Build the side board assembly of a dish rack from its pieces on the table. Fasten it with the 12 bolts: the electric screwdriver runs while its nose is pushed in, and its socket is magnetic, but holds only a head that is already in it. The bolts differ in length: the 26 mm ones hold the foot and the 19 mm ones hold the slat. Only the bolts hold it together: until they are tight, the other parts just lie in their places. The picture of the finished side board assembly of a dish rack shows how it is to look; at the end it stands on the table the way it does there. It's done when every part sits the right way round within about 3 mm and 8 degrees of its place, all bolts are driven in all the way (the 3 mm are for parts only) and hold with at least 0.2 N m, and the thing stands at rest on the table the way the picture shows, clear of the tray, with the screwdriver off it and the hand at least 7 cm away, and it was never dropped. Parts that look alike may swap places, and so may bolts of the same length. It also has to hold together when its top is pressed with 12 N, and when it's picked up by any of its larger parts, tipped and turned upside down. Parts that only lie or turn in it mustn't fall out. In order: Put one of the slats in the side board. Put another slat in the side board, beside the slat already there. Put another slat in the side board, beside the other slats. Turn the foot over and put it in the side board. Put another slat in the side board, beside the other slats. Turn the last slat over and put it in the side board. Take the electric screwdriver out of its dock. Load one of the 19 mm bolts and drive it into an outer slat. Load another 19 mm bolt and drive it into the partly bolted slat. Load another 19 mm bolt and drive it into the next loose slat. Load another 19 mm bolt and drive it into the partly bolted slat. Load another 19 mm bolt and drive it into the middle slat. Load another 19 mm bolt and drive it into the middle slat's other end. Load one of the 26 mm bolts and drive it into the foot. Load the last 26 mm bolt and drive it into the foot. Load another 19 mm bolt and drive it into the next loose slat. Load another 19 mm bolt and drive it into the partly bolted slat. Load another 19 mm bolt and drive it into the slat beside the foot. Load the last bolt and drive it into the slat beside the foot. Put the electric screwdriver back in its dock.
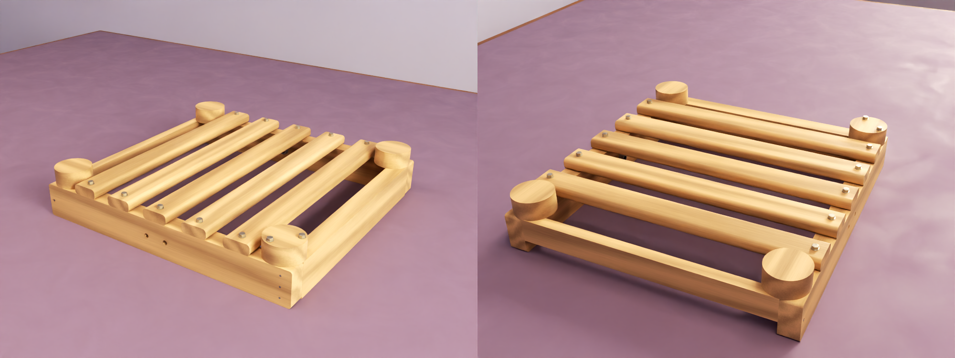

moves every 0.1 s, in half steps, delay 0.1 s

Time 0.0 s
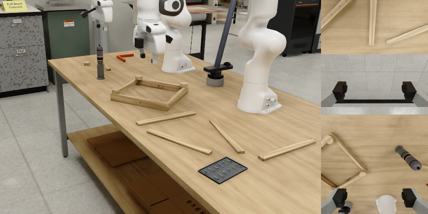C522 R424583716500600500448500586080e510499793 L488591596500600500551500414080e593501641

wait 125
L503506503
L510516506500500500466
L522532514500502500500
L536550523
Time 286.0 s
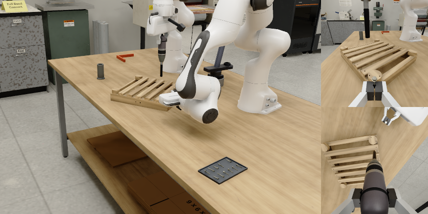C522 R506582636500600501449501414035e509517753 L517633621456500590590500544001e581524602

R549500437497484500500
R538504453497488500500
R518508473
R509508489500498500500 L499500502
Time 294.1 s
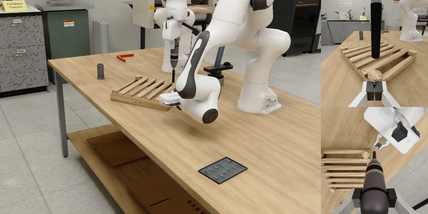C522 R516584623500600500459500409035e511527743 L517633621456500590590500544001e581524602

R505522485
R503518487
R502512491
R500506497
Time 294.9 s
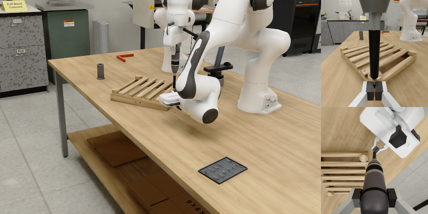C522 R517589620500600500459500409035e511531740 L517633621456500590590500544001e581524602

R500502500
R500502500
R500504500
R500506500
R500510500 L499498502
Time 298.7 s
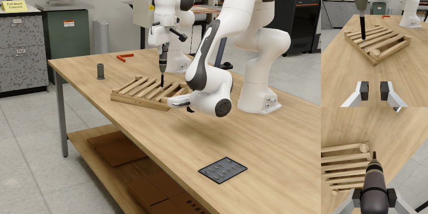C522 R502591630499600500446500416035e506522749 L526631600457524587589496545016e587517605

R409512559501526498500 L544506398463498476500
R406514559500526500500 L544510398463498476500
R406514559500524500500 L545514399463498476500
R408512560500524500500 L547516397461496474500
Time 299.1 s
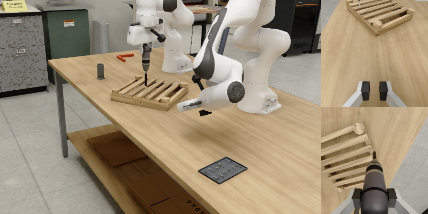C522 R480595644500600500429500430035e502514760 L537632575463555575587492549013e591514608

R411510557500526500500 L547518397460496476500
R416512551500524500500 L546518395460496476500
R425514546501520498500 L545522396460496476500
R444516537503516500500 L545522396460494476500
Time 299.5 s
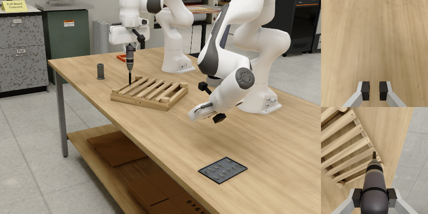C522 R463597654500600499419500442035e499512764 L546635556472576558584491553013e591514608

R463514524502510501500 L545526399460494476500
R484514510 L547530397462494477500
R493510502 L544534398460494479500e488522477
R500504500500500500500 L545538399460494479500
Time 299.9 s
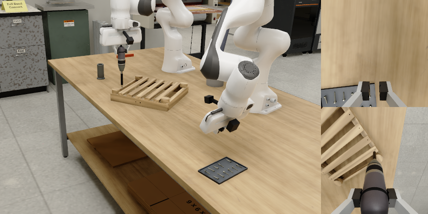C522 R455601660500600500414500448035e497512765 L557641532485594531580493560013e589517604

L541542403462494480500
L535542417468496482500
L528540434474496488500
L517530459481498491500
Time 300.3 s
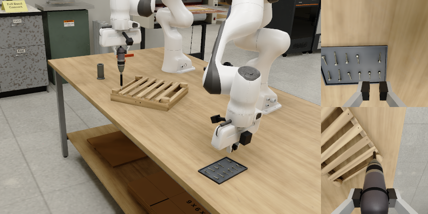C522 R455602660500600500414500448035e497512765 L565649513497600507577498564013e585525598

L508522478488498495500
L502512491
hold
hold
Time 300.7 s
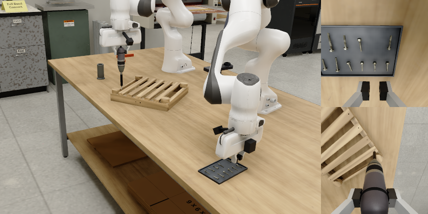C522 R455602660500600500414500448035e497512765 L567653509500600501576500565013e583527597

L499500502
hold
hold
hold
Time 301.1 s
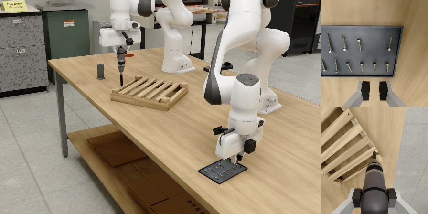C522 R455602660500600500414500448035e497512765 L567653509500600500576500565013e583527597

hold
hold
hold
hold
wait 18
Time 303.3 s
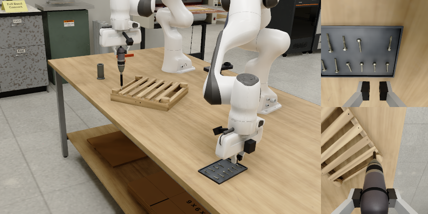C522 R455602660500600500414500448035e497512765 L567653509500600500576500565013e583527597

hold
hold
hold
hold
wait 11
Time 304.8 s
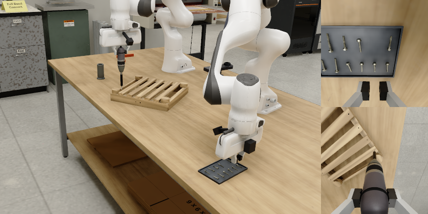C522 R455602660500600500414500448035e497512765 L567653509500600500576500565013e583527597

hold
hold
hold
hold
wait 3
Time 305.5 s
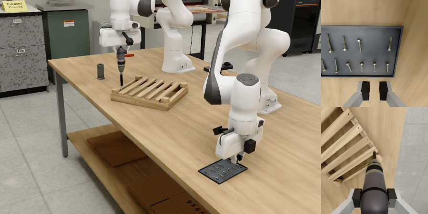C522 R455602660500600500414500448035e497512765 L567653509500600500576500565013e583527597

hold
hold
hold
hold
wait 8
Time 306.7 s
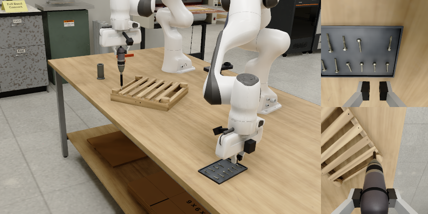C522 R455602660500600500414500448035e497512765 L567653509500600500576500565013e583527597

hold
hold
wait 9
L500500500500500500496
R500502500 L500508500
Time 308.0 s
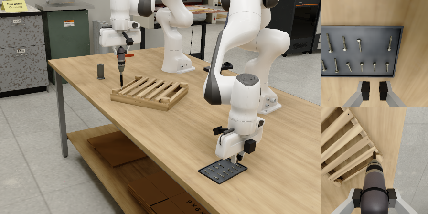C522 R455602660500600500414500448035e497512765 L567653509500600500576500565013e583527597

R499506502 L500518500500498500500
R497510503 L500528500
R496512505 L500532500500498500500
R497510503 L502526501500498500500
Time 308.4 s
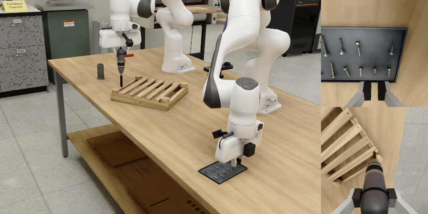C522 R454603660500600500414500448035e497512765 L567657509500600501576500565009e582529595

R499506502 L500518503
R500500500 L498508499
R500500500 L498506499
R501502498 L500504500
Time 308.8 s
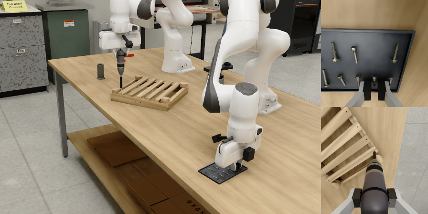C522 R454605660500600500414500448035e497513765 L567661509500600501575500566009e582532594

R501502498
R500500500 L500502500
R500500500 L500502500
R500500500500488500500
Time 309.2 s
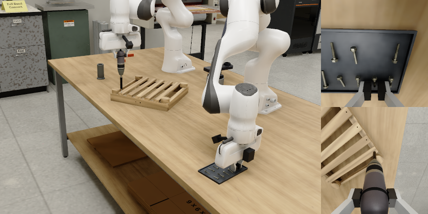C522 R454606660500600500414500448035e497513765 L567661509500600500575500566009e581532593

R500502500500472500500
R500500500500464500500
R500500500500464500500
R500500500500464500500
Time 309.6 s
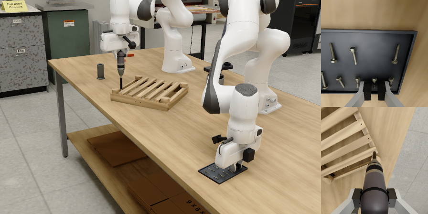C522 R454606660500600500426500432035e496513765 L567661509500600501575500566009e581532593

R500502500500464500500
R500500500500476500500
R500498500
hold
